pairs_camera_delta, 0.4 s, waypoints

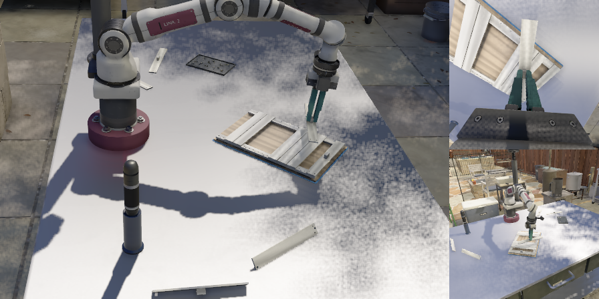R 243 -91 1654, -15 85 50, 99 15 5, 7. Camera 925, 7 -83 -56

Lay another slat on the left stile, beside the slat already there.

position x=+13 y=+47 z=-43 rotation rx=-4.4 ry=+24.1 rz=+12.1 grip=-7
